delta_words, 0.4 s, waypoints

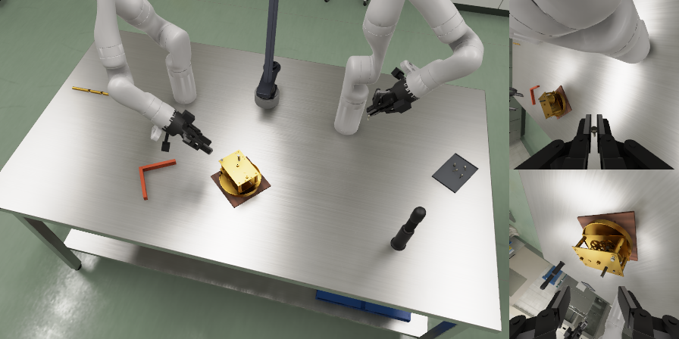R -169 1056 804, 75 63 -21, -16 48 86, 60. L 368 980 881, -58 81 13, 81 58 1, 7. Camera 1235, -1 83 56, 100 1 0

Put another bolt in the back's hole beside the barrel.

R right 0 L left 134 up 6 away 7 tipaway 18 ccw 17 tipleft 7 close 7
